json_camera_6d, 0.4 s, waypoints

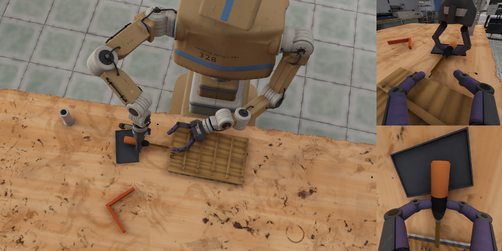R -197 74 1817, -7 48 87, 18 -85 49, 23, tips 0 -20 130, 0 19 130. L -64 63 1799, -90 38 21, -29 -89 35, 58, tips 0 38 146, 0 -37 146. Base. Camera 1742, 2 -37 -93
{"right": {"position": [-0.197, 0.074, 1.817], "rotation": [-0.981, -0.193, 0.033, 0.185, -0.854, 0.487], "gripper": 0.023, "thumb": [0.000, -0.020, 0.130], "index": [0.000, 0.019, 0.130]}, "left": {"position": [-0.064, 0.063, 1.799], "rotation": [-0.321, -0.250, -0.913, -0.291, -0.892, 0.347], "gripper": 0.058, "thumb": [0.000, 0.038, 0.146], "index": [0.000, -0.037, 0.146]}, "base": [0.000, 0.000, 0.000]}

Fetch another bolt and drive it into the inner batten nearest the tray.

{"right": {"position": [-0.198, 0.073, 1.813], "rotation": [-0.981, -0.193, 0.033, 0.185, -0.854, 0.487], "gripper": 0.008, "thumb": [0.000, -0.008, 0.123], "index": [0.000, -0.001, 0.118]}, "left": {"position": [-0.061, 0.062, 1.797], "rotation": [-0.322, -0.250, -0.913, -0.291, -0.891, 0.347], "gripper": 0.059, "thumb": [0.000, 0.038, 0.146], "index": [0.000, -0.037, 0.146]}, "base": [0.000, 0.000, 0.000]}
